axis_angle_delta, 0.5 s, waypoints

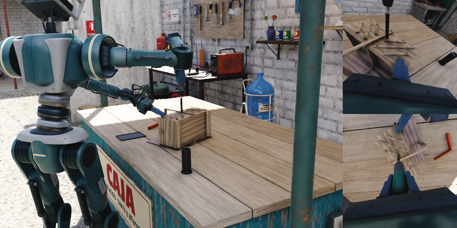R 489 -394 331, 13 -10 -99, 58 81 -1, 32. L 421 -312 169, 12 -88 -47, -99 -13 -1, 0. Base. Camera -1197 -972 599, 91 34 -24, 35 -94 -3

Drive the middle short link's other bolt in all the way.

right position: -0.2 -0.3 0.0; rotation: 0.84 0.55 -0.02 0.3; gripper: 0.0
left position: 0.0 0.0 -0.1; rotation: 0.99 -0.13 -0.06 0.2
base: 0.0 0.0 0.0
